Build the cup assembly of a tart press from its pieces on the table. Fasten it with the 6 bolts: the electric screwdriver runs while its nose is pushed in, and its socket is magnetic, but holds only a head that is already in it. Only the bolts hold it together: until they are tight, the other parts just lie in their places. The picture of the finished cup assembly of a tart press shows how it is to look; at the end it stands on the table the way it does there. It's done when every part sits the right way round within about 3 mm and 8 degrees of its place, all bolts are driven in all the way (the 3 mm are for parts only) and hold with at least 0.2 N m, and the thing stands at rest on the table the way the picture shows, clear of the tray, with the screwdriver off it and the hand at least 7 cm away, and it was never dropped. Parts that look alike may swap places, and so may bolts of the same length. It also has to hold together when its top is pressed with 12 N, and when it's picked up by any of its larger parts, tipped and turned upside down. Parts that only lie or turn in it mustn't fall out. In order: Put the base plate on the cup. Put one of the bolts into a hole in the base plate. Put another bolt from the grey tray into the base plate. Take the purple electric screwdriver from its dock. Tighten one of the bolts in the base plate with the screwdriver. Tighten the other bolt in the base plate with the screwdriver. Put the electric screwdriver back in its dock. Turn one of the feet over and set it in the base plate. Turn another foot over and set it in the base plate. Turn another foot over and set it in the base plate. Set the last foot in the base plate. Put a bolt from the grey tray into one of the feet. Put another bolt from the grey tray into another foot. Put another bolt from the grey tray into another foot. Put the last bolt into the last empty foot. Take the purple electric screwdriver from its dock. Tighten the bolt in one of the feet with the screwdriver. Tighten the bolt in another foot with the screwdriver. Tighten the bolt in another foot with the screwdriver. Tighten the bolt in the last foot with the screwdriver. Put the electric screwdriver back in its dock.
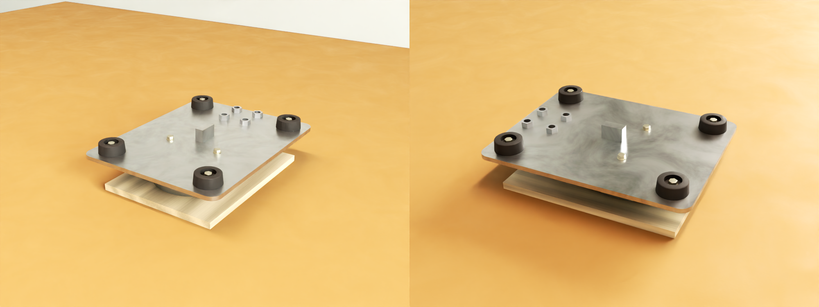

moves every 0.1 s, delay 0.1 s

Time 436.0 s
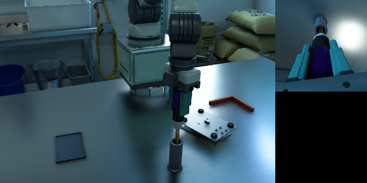C527 R527605419500600500555500416032e530505488

R500504500
hold
hold
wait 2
R500499500
R500504500
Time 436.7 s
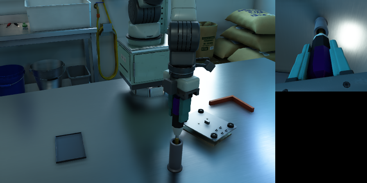C527 R527607419500600500555500417032e530505488

R500512500
R500516500
R500515499
R500513499
R500512500
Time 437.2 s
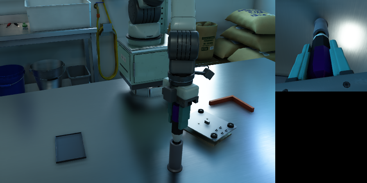C527 R527614419500600500555500417032e530509485

R500507500
R500503500500500500528
hold
R500500500
hold
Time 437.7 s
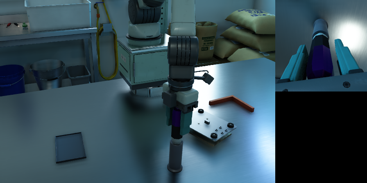C527 R527616418500600500555500417061e530510485

hold
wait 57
R500495500
R500486500
R500473500
R500461500
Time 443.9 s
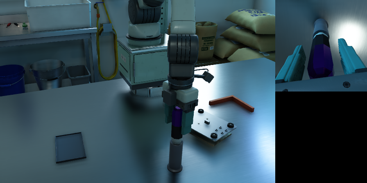C527 R527613419500600500555500417060e530507487

R500454500
R500453500
R500461500
R500473500
R500484500
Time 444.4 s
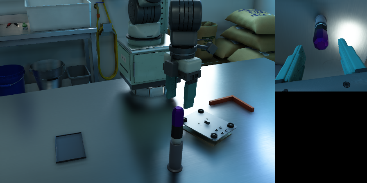C527 R527592419501600500555500417060e529498493

hold
hold
hold
hold
hold
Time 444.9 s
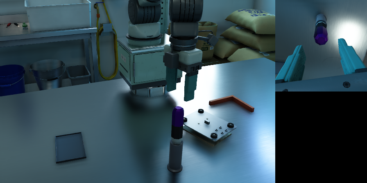C527 R527589419500600500555500417060e528498494

hold
hold
hold
hold
hold
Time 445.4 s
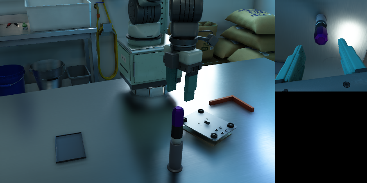C527 R527589419500600500555500417060e528498493

done
